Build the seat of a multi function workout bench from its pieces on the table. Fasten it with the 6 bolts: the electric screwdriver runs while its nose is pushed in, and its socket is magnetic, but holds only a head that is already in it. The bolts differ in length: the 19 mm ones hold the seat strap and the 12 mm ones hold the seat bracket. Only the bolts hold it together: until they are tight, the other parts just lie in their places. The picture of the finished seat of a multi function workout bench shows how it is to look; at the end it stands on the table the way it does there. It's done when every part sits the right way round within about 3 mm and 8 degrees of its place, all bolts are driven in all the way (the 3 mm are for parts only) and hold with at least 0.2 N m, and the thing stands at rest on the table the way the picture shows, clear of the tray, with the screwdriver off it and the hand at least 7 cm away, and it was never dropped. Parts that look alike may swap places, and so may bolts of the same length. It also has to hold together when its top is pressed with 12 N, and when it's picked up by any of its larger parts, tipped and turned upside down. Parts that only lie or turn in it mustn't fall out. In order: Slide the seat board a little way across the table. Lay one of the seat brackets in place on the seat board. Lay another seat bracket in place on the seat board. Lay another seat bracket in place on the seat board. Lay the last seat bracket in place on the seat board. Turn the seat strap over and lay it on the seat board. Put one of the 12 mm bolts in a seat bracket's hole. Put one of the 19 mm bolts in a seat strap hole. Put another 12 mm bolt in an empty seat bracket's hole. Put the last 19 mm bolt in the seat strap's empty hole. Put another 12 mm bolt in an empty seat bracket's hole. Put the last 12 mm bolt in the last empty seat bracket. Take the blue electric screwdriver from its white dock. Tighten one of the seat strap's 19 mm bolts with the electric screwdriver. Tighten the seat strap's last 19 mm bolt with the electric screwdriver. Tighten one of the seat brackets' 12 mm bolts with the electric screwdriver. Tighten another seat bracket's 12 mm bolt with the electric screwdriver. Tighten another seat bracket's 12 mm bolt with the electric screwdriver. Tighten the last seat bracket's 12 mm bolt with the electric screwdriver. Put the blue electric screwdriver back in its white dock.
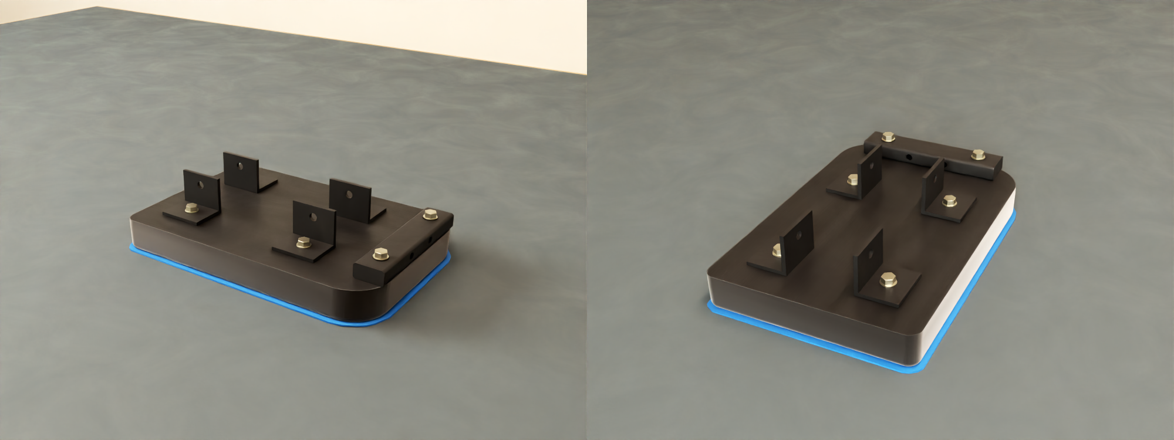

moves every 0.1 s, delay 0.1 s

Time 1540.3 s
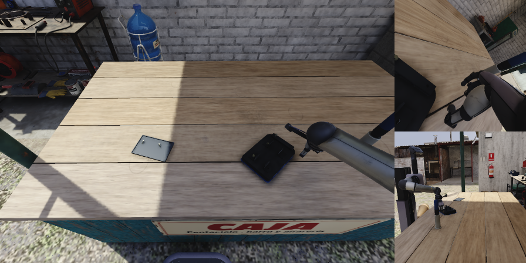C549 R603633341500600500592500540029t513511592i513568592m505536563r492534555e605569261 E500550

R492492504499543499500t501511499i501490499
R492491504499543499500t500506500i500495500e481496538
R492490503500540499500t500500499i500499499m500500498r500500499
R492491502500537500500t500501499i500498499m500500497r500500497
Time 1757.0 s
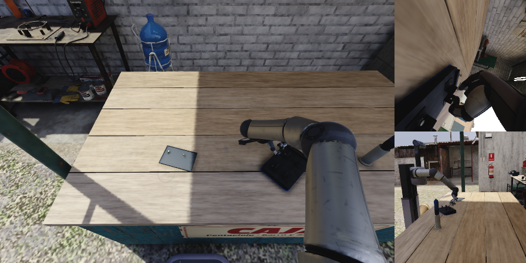C549 R585647351558565451565500576009t514524590i515555591m506537562r492534555e565565303 E500550

R441502496507461513500
R443503497505460514500
R445505498504460514500e511485491
R445505500502460515500
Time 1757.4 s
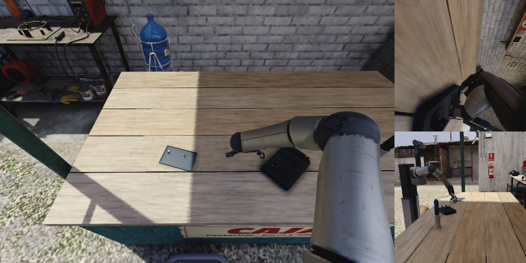C549 R566649352563576483526500597009t514524590i515555591m506537562r492534555e568557301 E500550

R444505501500460515500
R443504501499459515500
R444503502497459514500
R445504502496459514500
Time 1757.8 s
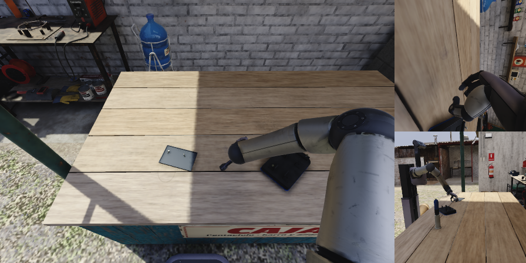C549 R548651353551586510480500598009t514524590i515555591m506537562r492534555e571554299 E500550

R446504503494460514500
R446505504493459513500
R445505505491459512500e497509505
R444505505490459510500
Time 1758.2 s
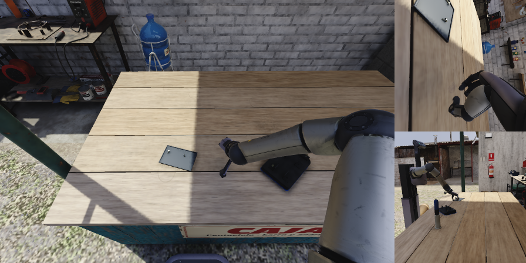C549 R529653354530593522439500579009t514524590i515555591m506537562r492534555e572555299 E500550

R442504506489460510500
R442504506489460509500e444495520
R442503506488460508500e427496520
R444501507489461507500
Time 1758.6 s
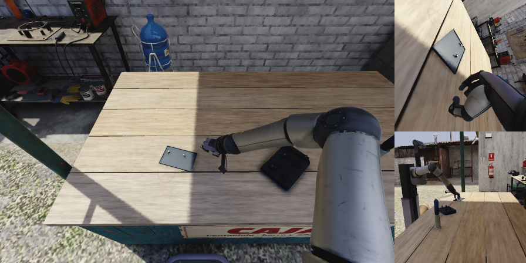C549 R510656355511598518410502543009t514524590i515555591m506537562r492534555e557556305 E500550

R447501506489464504500
R454502502489469502500
R463502500491475501500
R472501499493481500500
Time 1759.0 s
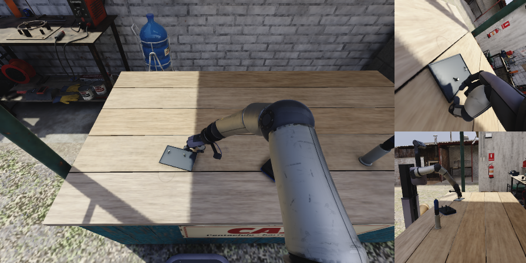C549 R493656357500600508400500505009t514524590i515555591m506537562r492534555e535560308 E500550

R480501499495486500500
R485501500496490500500
R489501500497492500500
R491500500498494500500
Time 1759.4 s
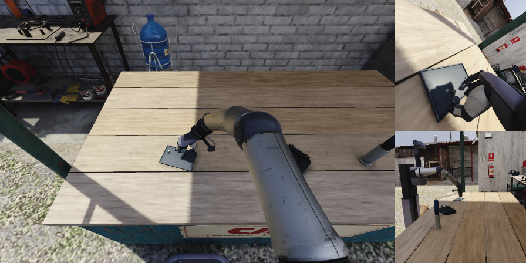C549 R487657357500600502401500490009t514524590i515555591m506537562r492534555e529565308 E500550

R493499500499496500500
R496499499500497500500
hold
hold
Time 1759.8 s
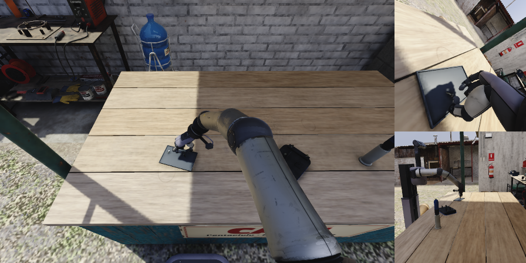C549 R484657357499600500401499484009t514524590i515555591m506537562r492534555e527569308 E500550

hold
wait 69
R500501499500498500500
R500504497500492499500
R501508496500486499500
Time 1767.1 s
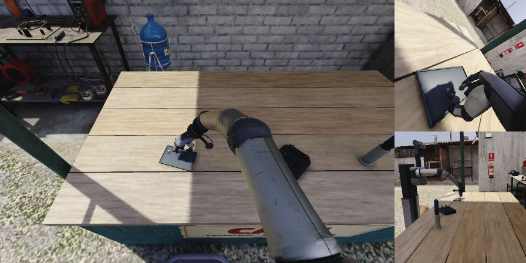C549 R484657357499600500402499481009t514524590i515555591m506537562r492534555e527570308 E500550

R500511495500483499500
R500512495500485500500e490527496
R500512496500490500500
R500510497
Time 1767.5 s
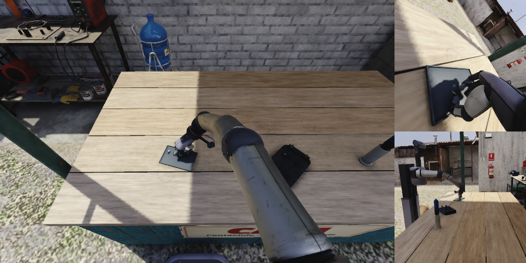C549 R484661355500600500406500465009t514524590i515555591m506537562r492534555e524578307 E500550

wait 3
Ri500501501
hold
Ri500501502
Rt501499501
hold
Ri499501502
R500502499t500502500i500499501
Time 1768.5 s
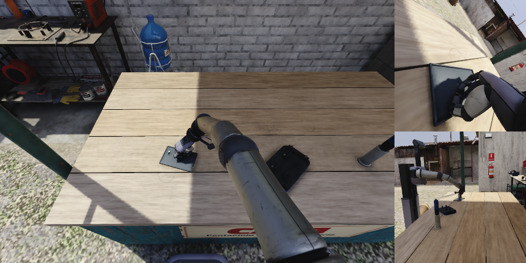C549 R484664355500600500407500463009t515524590i515554591m506537562r492534555e524582307 E500550

Rt500503499i500498500
Rt500505498i501496498m500500498r500500498
Rt501506498i501494498m500500497
Rr500500497
Rt500503499m500500497
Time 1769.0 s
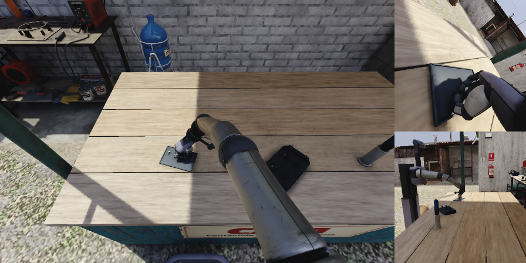C549 R484664355500600500407500463002t515529589i515550589m506537560r492534554e524582306 E500550

Rt500503499i500498500r500500498
Ri500498500m500500497r500500498
Rt500503500i500498500r500500498
Ri500497500m500500498r500500498
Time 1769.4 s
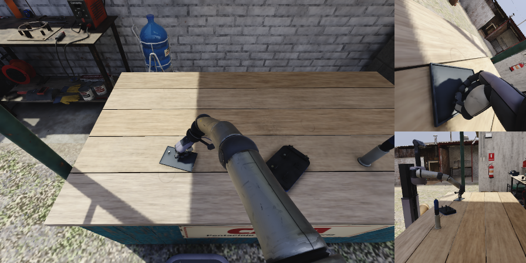C549 R484664355500600500407500463000t515533588i516547589m506537557r492534551e524582306 E500550

Rt500503500m500500498r500500498
Rm500500498r500501498
Rt500501500i500499501
Rm500500501r500501500
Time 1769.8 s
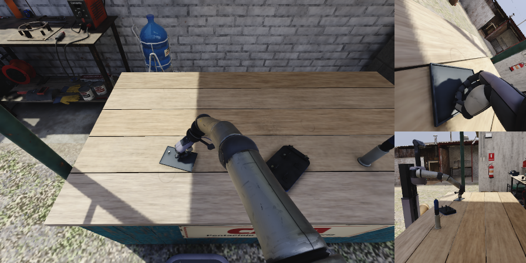C549 R484664355500600500407500463000t515534588i516546589m506537554r492535548e524582306 E500550

Rr500500501
Rt500502500i500498500m500500502
Rr500500501
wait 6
R500500499
R500498500
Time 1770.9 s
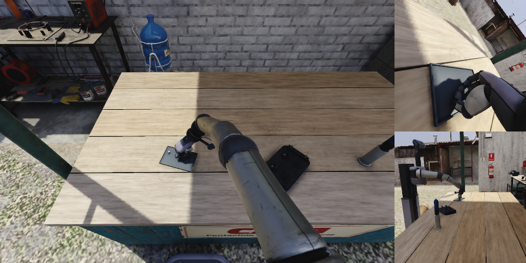C549 R484664355500600500407500463000t515534589i516546590m506537556r492535549e524582307 E500550

R499495500m500500499
R499491499r500500499
R499486499
R500484499
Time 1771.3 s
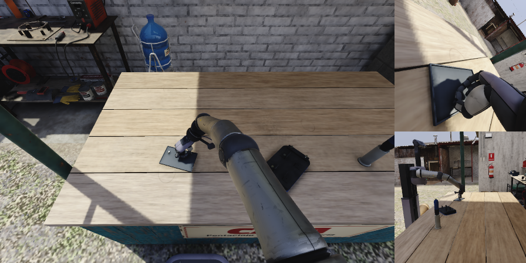C549 R484663355500600500407500463000t515534589i516546591m506537555r492535549e523580306 E500550

R500486499
R500491499m500500501r500500501
hold
hold
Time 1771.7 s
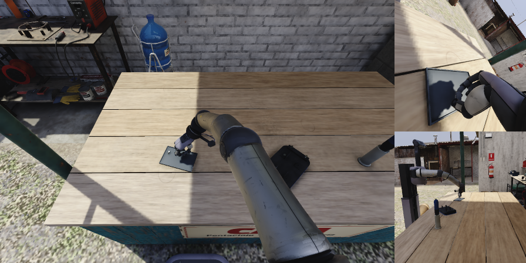C549 R485659355500600500407500463000t515534589i516546591m506537555r492535549e524575307 E500550

hold
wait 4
Rt500501500m500500501
hold
hold
